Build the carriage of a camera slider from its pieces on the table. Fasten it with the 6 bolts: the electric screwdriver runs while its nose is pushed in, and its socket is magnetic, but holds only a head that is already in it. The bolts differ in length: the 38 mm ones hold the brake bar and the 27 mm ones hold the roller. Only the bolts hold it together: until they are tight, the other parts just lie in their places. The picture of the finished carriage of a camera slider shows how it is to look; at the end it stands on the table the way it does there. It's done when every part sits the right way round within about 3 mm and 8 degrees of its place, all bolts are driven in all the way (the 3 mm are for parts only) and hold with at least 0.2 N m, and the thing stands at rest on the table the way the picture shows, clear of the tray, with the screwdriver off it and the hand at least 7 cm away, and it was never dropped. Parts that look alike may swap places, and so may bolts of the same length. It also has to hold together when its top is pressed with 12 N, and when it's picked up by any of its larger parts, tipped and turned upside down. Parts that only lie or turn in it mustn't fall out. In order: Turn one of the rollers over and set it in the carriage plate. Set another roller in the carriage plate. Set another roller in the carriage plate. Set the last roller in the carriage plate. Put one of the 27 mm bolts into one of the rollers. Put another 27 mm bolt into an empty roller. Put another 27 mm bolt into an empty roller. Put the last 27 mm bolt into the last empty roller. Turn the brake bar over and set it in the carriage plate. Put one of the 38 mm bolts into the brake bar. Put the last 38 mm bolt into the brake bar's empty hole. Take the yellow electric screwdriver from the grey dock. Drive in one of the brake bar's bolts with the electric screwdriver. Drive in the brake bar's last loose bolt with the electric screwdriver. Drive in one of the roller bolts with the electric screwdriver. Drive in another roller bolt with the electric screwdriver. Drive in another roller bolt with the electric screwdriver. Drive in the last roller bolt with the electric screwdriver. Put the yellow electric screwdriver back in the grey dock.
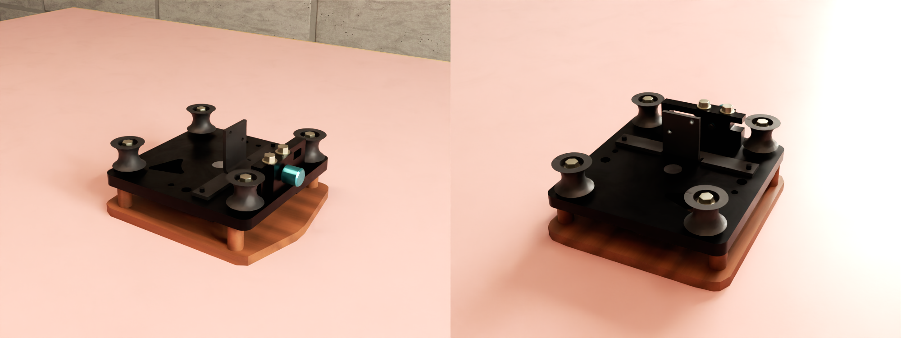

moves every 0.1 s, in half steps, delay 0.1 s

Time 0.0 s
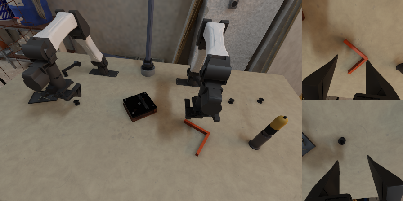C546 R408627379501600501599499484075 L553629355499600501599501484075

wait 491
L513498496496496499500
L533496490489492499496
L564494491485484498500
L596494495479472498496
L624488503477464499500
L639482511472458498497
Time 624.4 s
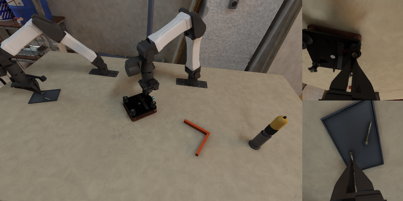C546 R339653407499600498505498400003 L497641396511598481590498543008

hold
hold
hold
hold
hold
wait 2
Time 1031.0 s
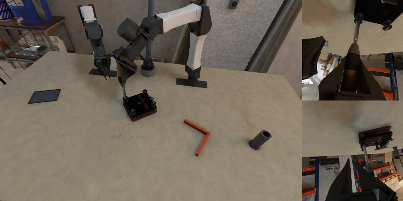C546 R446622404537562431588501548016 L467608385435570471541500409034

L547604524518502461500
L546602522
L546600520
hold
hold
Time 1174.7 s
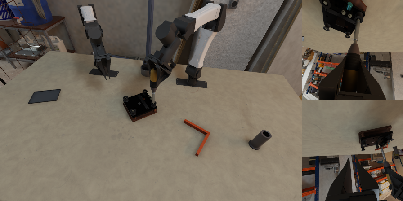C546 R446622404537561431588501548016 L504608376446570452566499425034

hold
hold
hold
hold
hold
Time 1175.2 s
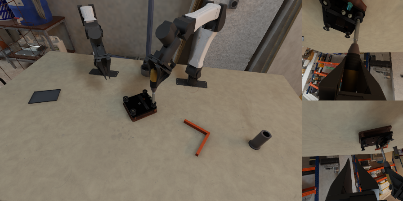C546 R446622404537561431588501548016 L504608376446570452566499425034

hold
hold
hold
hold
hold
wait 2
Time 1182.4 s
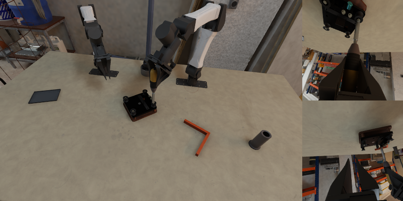C546 R446622404537561431588501548016 L504608376446569452566499425034

hold
hold
hold
hold
hold
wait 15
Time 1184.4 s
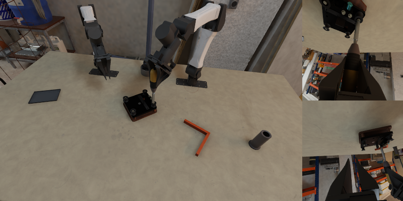C546 R446622404537561431588501548016 L504608376446570452566499425034

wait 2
L490482488
L491472490490500509500
L491462490487500512500
L491456490486500515500
L491450490484500515500
L493452492
hold
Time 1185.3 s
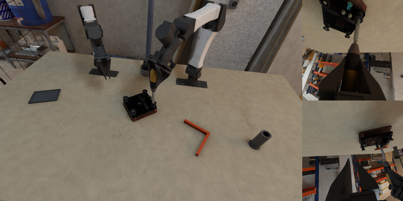C546 R446622404537561431588501548016 L504608376446569452566499425034

L496456493483502513500
L496464493
L493478492488502508500
L490490488491502505500
L487490485
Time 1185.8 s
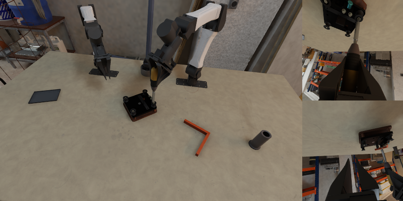C546 R446622404537561431588501548016 L505607377445568451566499425034

hold
hold
hold
hold
hold
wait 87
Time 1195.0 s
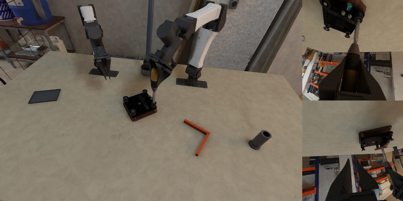C546 R446622404537561431588501548016 L505608377446569452566499425034

hold
hold
hold
hold
hold
hold
hold
hold
hold
hold
hold
hold
hold
hold
hold
hold
hold
hold
hold
hold
hold
hold
hold
hold
hold
hold
hold
hold
hold
L485480484
L488470487489500512500
L489462491488498516500
L489458493
hold
L488468489489498514500
L487478485493498511500
L485482484
hold
hold
L485482486
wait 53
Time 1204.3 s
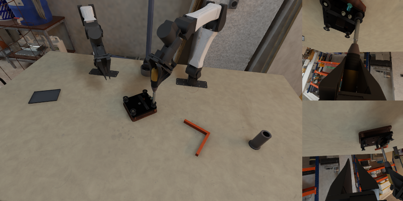C546 R446622404537561430588501548016 L505608377446569452566499425034

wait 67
L482476482
L482474480491500511500
L481472478
L482474480490500509500
L482478482492500509500
L485482484492500507500
L485484486493500506500
hold
hold
hold
hold
hold
hold
hold
hold
hold
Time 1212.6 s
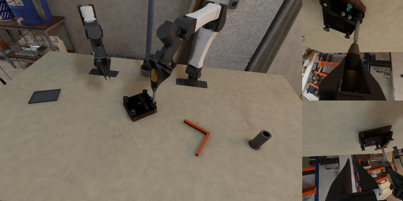C546 R446622404537561430588501548016 L505608377446569452566499425034

L487484485
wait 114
L493482492
L497480497494498508500
L498480501
L499482502
L501482504496498507500
L501484502
L496486495495500506500
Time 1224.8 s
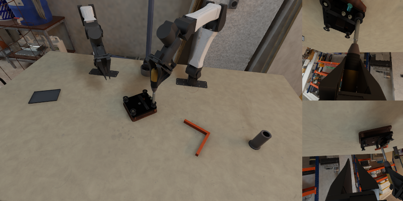C546 R446622404537561430588501548016 L505608377446569452566499425034

L492488488494502502500
hold
hold
L490488488
hold
hold
hold
hold
hold
hold
hold
hold
hold
hold
hold
L492488488
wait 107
L496498493498500501500
L502522501505502494500
L511540509511502486500
L518556518516502483500
L526568524520502477500
L534578530524500474500
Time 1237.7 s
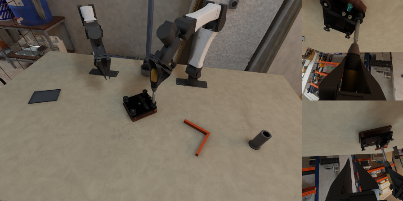C546 R446622404537561430588501548016 L505608377446569452565499424034

L537582535527500471500
hold
L537578533525500472500
L534576532
L536574529523500472500
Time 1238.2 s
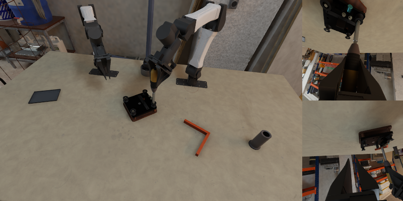C546 R446622404537561430588501548016 L505609377446570453565499424034

hold
hold
hold
hold
hold
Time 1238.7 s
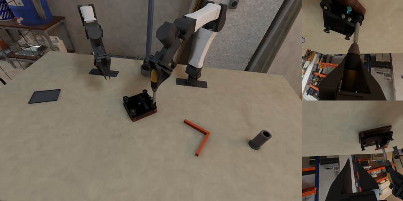C546 R446622404537561430588501548016 L506610377448571453565498424034

hold
hold
hold
hold
hold
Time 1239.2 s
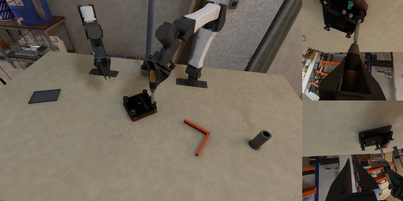C546 R446622404537561430588501548016 L504609376445569453565500424034

L543570531523498472500
L530542518513498480500
L514508498499498490500
L502480485490498501500
L493456475481498508500
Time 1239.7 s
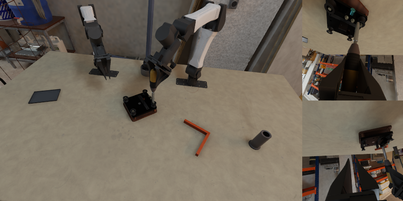C546 R446622404537561430588501548016 L504610379445571456564502423034

L490450472480498510500
hold
hold
hold
hold
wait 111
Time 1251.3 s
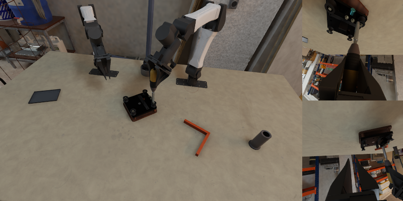C546 R446622404537561430588501548016 L504609379445571456564502423034

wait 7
L489454476480500510500
L486444481
L483434486479502513500
L484428488477502513500
L483422486475502514500
L483414484473502516500
L484418482474498518500
L493432475478494519500
L500446471480492518500
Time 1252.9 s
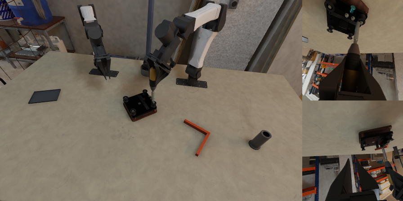C546 R446622404537561430588501548016 L503607379445570454563500423034

L503454468482490518500
L502458470
hold
L495460476
hold
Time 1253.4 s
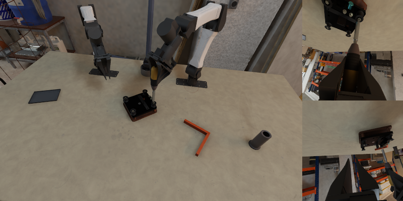C546 R446622404537561430588501548016 L505606377445568451566499425034

hold
L490458480484496515500
hold
hold
hold
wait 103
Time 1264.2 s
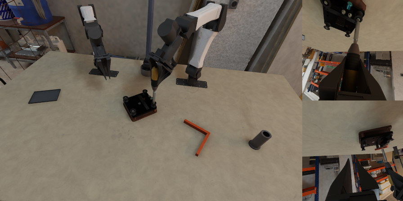C546 R446622404537561430588501548016 L505606377446568451566499425034

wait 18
L489458483
L487468483487496514500
L485480486493498511500
L485486486495498510500
L485488484
L482488482
L482484480
hold
hold
L482478482493498511500
hold
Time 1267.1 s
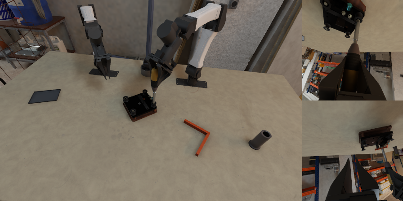C546 R446622404537561430588501548016 L505607377446569452566500425034

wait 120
L482474482
L482474482490500509500
L482476482
L482480482492500507500
L485484484493500506500
L485488486495500506500
hold
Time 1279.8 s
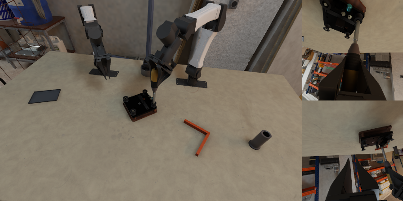C546 R446622404537561430588501548016 L505608377447570452566500425034

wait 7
L487484485
hold
hold
hold
hold
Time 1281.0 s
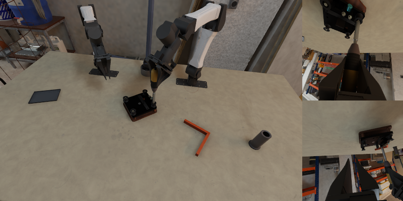C546 R446622404537561430588501548016 L505608377446570453566500425034

hold
hold
hold
hold
hold
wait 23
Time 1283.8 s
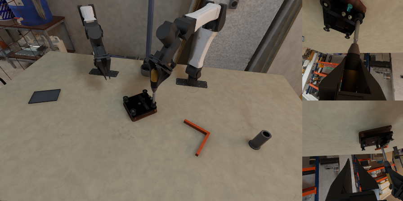C546 R446622404537561430588501548016 L505608377446570453566500425034

hold
hold
hold
hold
hold
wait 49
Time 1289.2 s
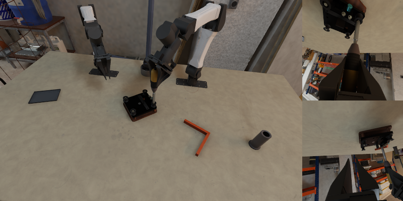C546 R446622404537561430588501548016 L505608377446570453566500425034

hold
hold
hold
hold
hold
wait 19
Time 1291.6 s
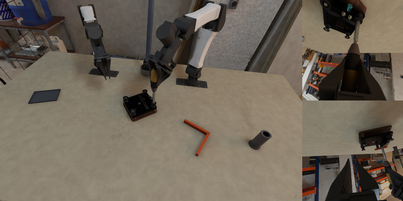C546 R446622404537561430588501548016 L505608377446570453566500425034

hold
hold
hold
hold
hold
hold
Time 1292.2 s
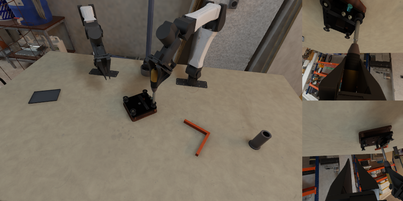C546 R446622404537561430588501548016 L505608377446570453566500425034

hold
hold
L490488488495500504500
L497506497500500500500
L507528504506500492500
